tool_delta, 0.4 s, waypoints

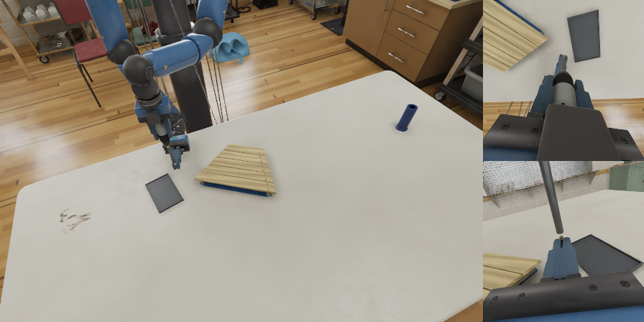R -284 754 630, 12 9 -99, -99 0 -12, 2. L -283 586 619, 0 100 -1, -99 0 -17, 33. Base. Camera 832, -4 76 64, 100 6 0

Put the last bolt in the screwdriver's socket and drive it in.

R500500500500500500498 L501500506500500500467 B500500500
